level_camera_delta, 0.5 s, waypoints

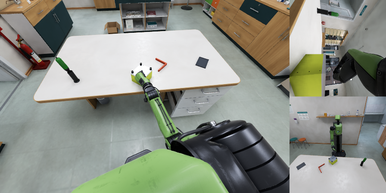R -18 544 562, 17 34 93, -83 -45 32, 4, tips 16 34 124, 16 61 125, 7 45 63, -10 43 56. Base. Head -22 56. Camera 1435, 0 83 56, 100 0 0

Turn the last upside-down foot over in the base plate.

R499507499515500462496t501509498i501492498m500500500r500499500 B500500500 E500499
